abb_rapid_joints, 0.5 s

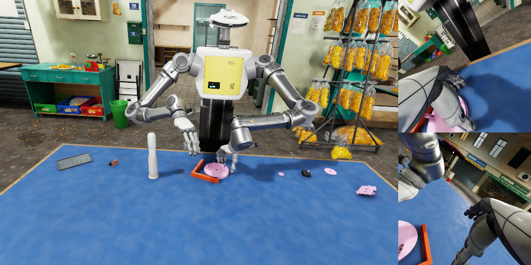R joints 19 43 -39 134 12 -66 42, 563 -147 152, 31 15 -94, 86 39 34, 104, tips 9 -10 133, 25 112 135, 6 113 135, -11 113 131. L joints 59 33 -72 101 102 -80 -84, 462 36 16, 0 0 -100, 92 40 0, 84, tips 10 -1 134, 25 -100 135, 7 -101 135, -11 -101 131. Torso joints 714. Base. Camera 1386 -119 628, -90 0 -43, -2 100 5
T_ROB_R: MoveAbsJ [19.0,43.0,-39.2,133.8,11.8,-66.0,42.4], vmax, fine, tool0;
T_ROB_R: g_MoveTo 103.7;
T_ROB_R: Set_thumb [8.8,-9.9,133.1];
T_ROB_R: Set_index [24.8,112.3,134.9];
T_ROB_R: Set_middle [6.5,112.7,135.3];
T_ROB_R: Set_ring [-11.3,113.2,131.3];
T_ROB_L: MoveAbsJ [58.9,33.3,-72.3,101.2,102.3,-80.0,-83.7], vmax, fine, tool0;
T_ROB_L: g_MoveTo 83.7;
T_ROB_L: Set_thumb [10.4,-0.9,134.1];
T_ROB_L: Set_index [24.7,-100.4,135.4];
T_ROB_L: Set_middle [7.5,-101.2,135.2];
T_ROB_L: Set_ring [-11.1,-101.3,131.5];
Set_torso [714.3];
Set_base [0.0,0.0,0.0];

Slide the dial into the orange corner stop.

T_ROB_R: Set_index [24.9,112.2,134.9];
T_ROB_R: Set_middle [6.5,112.7,135.4];
T_ROB_R: Set_ring [-11.4,113.1,131.4];
T_ROB_L: MoveAbsJ [59.8,29.6,-72.5,98.1,101.6,-80.0,-82.9], vmax, fine, tool0;
T_ROB_L: g_MoveTo 82.4;
T_ROB_L: Set_thumb [10.6,-0.9,134.2];
T_ROB_L: Set_index [24.7,-100.6,135.4];
T_ROB_L: Set_middle [6.0,-98.3,136.1];
T_ROB_L: Set_ring [-11.1,-101.1,131.5];
Set_base [0.0,-0.1,0.0];
